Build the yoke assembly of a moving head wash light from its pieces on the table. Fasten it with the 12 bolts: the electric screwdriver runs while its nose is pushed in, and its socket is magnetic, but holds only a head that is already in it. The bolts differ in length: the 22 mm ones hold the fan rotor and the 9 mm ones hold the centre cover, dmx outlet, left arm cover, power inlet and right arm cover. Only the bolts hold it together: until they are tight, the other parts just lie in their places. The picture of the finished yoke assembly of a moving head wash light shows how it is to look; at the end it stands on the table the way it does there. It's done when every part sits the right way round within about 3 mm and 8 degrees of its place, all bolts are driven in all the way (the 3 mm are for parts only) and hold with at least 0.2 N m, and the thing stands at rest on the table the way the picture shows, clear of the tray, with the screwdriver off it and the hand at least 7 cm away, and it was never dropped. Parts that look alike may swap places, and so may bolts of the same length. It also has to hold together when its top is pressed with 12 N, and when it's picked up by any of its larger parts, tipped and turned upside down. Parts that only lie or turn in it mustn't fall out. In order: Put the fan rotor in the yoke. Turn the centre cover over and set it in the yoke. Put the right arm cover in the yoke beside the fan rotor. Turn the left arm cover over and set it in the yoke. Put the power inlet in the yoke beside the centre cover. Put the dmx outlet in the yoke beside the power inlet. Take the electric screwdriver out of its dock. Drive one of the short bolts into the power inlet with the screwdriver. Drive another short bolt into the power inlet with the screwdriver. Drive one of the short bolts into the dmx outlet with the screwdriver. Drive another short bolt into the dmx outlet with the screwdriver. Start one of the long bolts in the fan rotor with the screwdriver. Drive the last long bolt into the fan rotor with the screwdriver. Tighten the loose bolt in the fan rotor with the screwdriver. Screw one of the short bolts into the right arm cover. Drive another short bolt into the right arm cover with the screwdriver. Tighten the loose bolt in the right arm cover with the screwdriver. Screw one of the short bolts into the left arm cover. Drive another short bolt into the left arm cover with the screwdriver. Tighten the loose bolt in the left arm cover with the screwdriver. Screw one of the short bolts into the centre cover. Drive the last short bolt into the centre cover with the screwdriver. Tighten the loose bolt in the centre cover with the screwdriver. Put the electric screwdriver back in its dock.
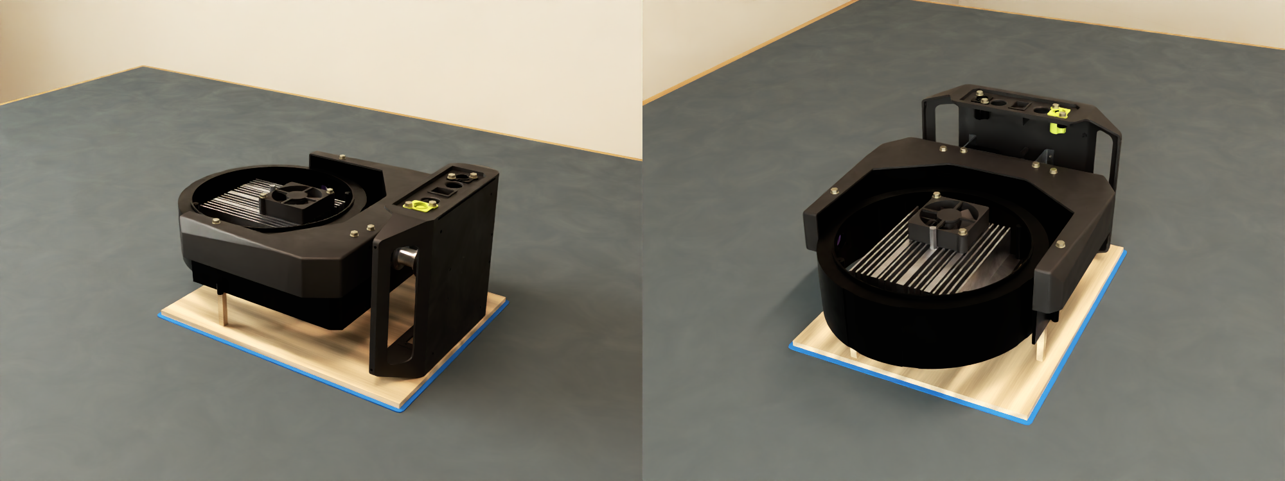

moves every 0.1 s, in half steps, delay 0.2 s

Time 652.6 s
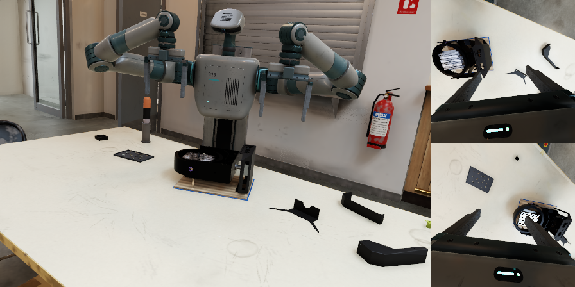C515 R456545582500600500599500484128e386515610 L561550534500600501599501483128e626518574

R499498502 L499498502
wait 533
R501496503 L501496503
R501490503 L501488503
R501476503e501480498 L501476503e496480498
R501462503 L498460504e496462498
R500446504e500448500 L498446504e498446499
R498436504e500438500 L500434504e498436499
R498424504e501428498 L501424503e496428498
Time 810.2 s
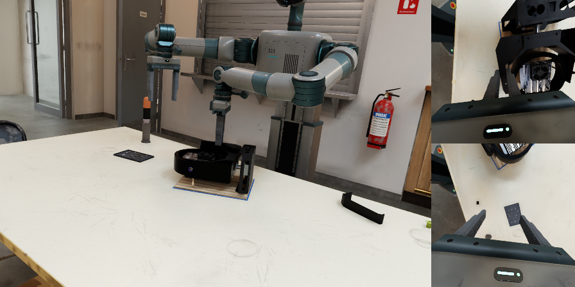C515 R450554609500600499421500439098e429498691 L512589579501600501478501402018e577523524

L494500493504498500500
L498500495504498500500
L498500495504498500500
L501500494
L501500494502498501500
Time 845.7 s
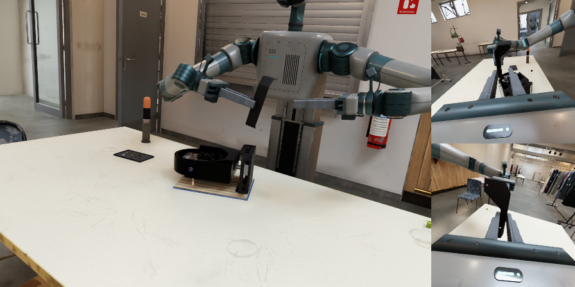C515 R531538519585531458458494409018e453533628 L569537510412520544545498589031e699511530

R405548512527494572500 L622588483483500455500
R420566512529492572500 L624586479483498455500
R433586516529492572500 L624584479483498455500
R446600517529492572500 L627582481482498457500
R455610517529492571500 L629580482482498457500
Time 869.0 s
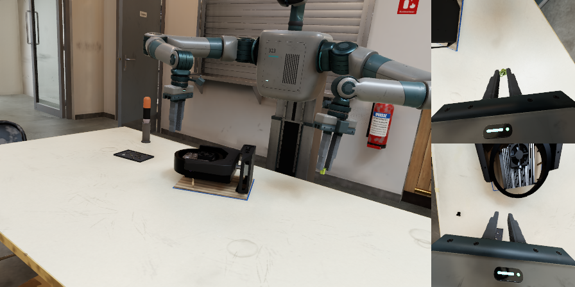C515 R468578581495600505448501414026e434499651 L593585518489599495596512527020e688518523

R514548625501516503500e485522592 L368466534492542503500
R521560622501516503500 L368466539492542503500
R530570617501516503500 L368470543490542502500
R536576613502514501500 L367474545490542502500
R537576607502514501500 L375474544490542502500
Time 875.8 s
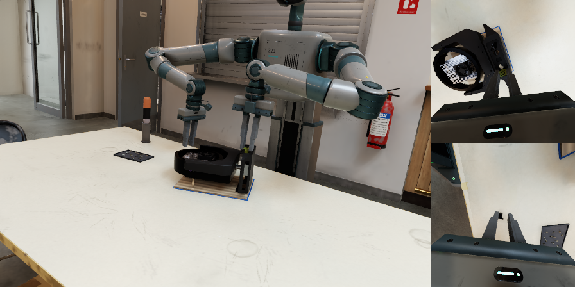C515 R478607634493600507429500429026e431515691 L534579536496600501591504459020e617526510

hold
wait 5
L502502501
L504504502
L504506502
L504506502
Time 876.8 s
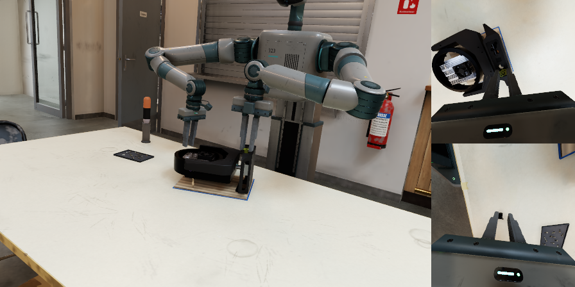C515 R478607634493600507429500429026e431515691 L534580536498600501591502459020e616526511

L504506502
L502506501
hold
hold
hold
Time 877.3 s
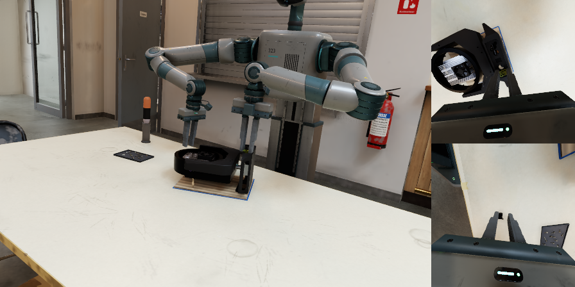C515 R478607634493600507429500429026e431515691 L534581536498600501591503459020e616526511

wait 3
L502502501500500500514
L502502501500500500513
L504502500
hold
hold
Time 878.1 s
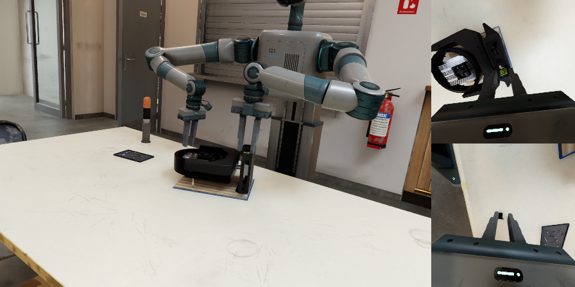C515 R478607634493600507429500429026e431515691 L534581536498600501591502459033e616526511

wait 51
R502506505
R503514512
R503524517
R502530519500502500500
R500532515
R498534510
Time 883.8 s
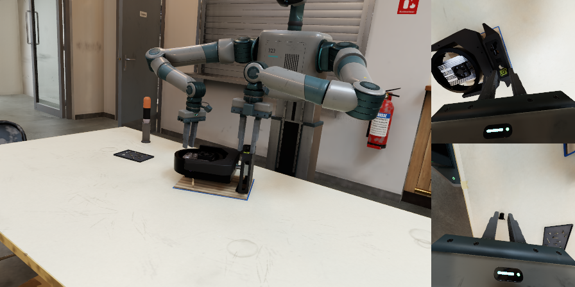C515 R478611636493600507429500429026e431517693 L534581536498600501591502459033e616526511

R498530504
R499524502
R502514501
hold
hold
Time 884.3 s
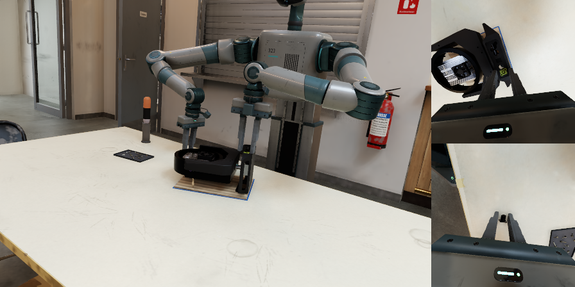C515 R478617637493600507429500430026e432520694 L534581536498600501591502459033e616526511

R502498501500500500474
hold
hold
hold
hold
hold
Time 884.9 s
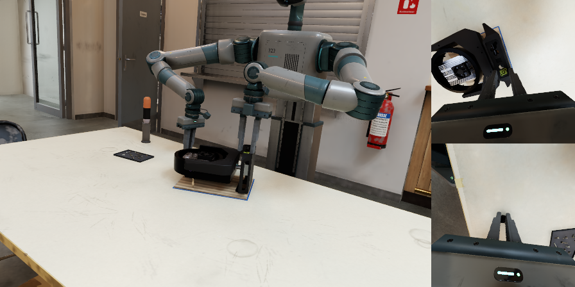C515 R478617637493600507429500430013e432520694 L534581536498600501591502459033e616526511

R503498499
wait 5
R502488501 L504492500
R501476498 L504480500
R501456498500502500500 L502458501
R500438496498504499500 L498440504499500502500e491460491
R498436486496514494500 L488438512498500505500e485446489
R494446471492526488500 L476446520496502509500
R487460452489542480500 L454460534492502514500
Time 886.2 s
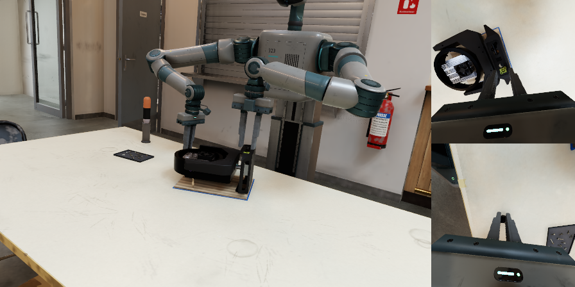C515 R477610637494600506428500431013e431515696 L534575536498600501591503459033e615521509

R481466436485556475500e500474524 L433470546489504519500
R477468426485564471500 L411476561484504526500
R476468423484568468500 L398476574482504529495
R475468420485568465500 L393474581481504533500
R474466422488568464500 L391470585480504535500
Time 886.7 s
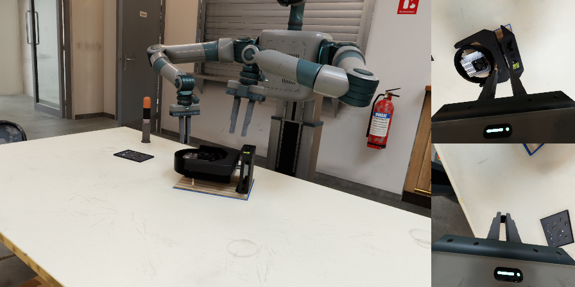C515 R474602625511599497409509460013e431511701 L522567545485599493590511457029e603517511

R473464424491568463500 L393468581480504535500
R472462426494566460500 L395466577480506535500
R472462426498566457500 L395464577480506535500
R469460422498564455500 L395464582482506536500
R468458420502562452500 L399466582482504534500
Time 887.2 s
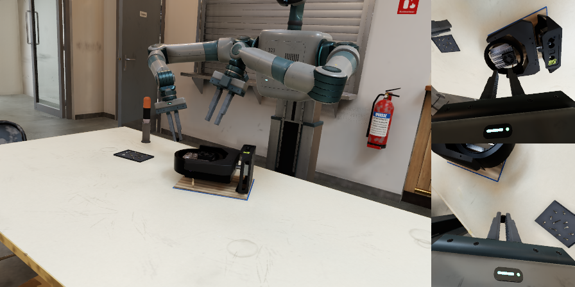C515 R467595609532593480406534506013e432510703 L498561561462590480584524452028e583517520

R468458420504560452500e495508472 L409468575484504530500
R472456421508558449500 L423472564484504526500
R477456426511556448500 L436474550486504522500
R484450433514552445500 L450478537490502517500
R492446446515550443500 L463484527494502513500
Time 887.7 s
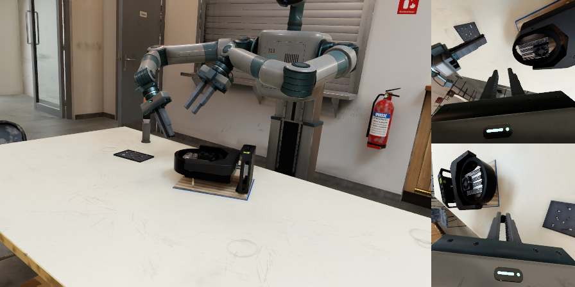C515 R460587593551578465435562544013e431512698 L478555577443577471576535445028e565516531

R505434456518546440500 L479490517496502509500
R516426465519544438500
R525418470521538439500 L501496503499500502500
R527418475520536441500 L504498502
R527426479517530448500
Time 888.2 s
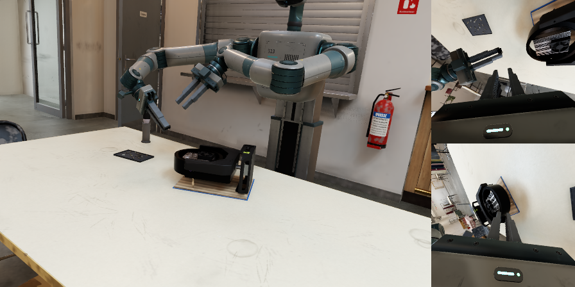C515 R460574582566558453486572568013e431514695 L471553582437571468573538443028e561515534

R525438483515526456500
R523454488510518467500
R519466493508512477500
R514480498504508486500
hold
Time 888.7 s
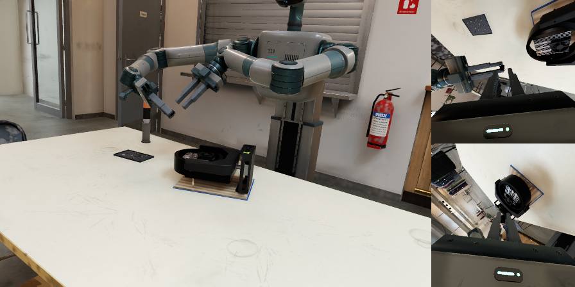C515 R464561578572541445523562575013e431515697 L471553582438572468573538443028e561516534

hold
hold
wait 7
L501500498
L494506495499498502500
L486512492
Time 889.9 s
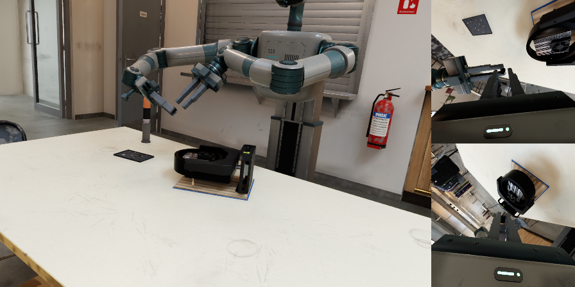C515 R465559578573539443527560575013e431515698 L471553582438572468573538443028e561516534

L483516490498496499500
L484514491
L490508493498498499500
hold
hold
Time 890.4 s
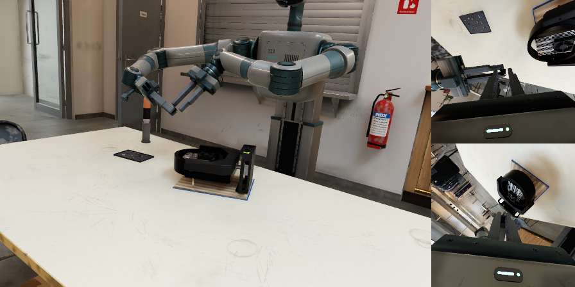C515 R465559578573539443527560575013e431515698 L468556580439572466574538444028e560517535

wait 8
L501500498
L499502497500498500500
L499504497
L500504500
hold
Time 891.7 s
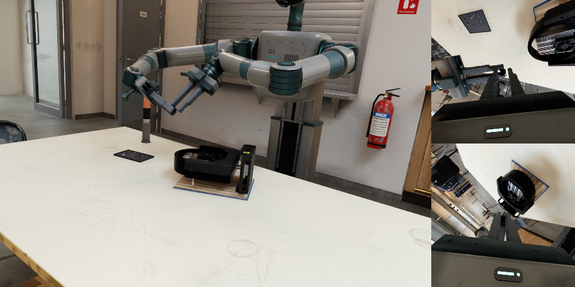C515 R465559578573539443527560575013e431515698 L467557579439571466574537445028e560517536

L502500501
L501502498
hold
L499502497
R504496502 L504498500
R504496502
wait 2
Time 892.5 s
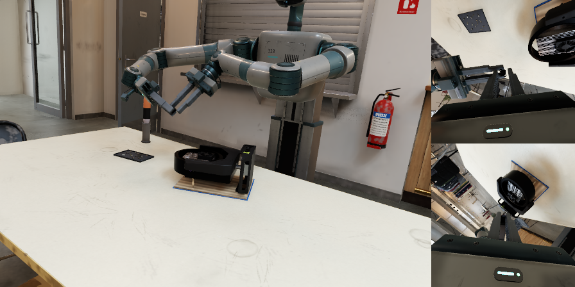C515 R465560578573539443527560575013e431515698 L467557579439571466574538445028e560517536

hold
hold
L502498501500500500472
hold
hold
hold
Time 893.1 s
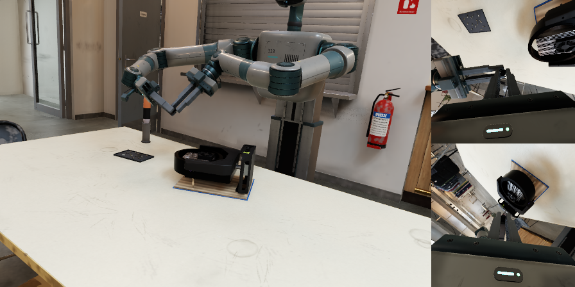C515 R465560578573539443527560575013e431515698 L467557579439571466574538445017e560517536

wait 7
R504498502500500500515
R504498502500500500514
hold
hold
R498494504
R491488509
R481484518
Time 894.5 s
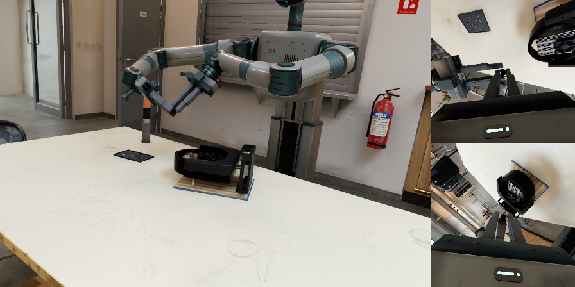C515 R465560578573539443527560575027e431515698 L467557579439571466575537445017e560517536

R471482526
R468482527
R474484523
R484488515
R494492508
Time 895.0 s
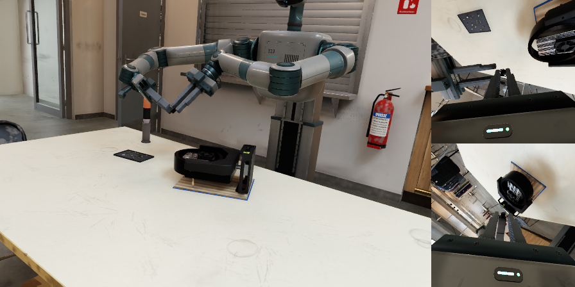C515 R460557582573539443527560575027e432513702 L467557579439571466575537445017e560517536

hold
hold
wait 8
R503498503500498504500 L508498497502496501500
R500498509500494511500 L515500496507492499500
R499500517500488524500 L529504489516482499500
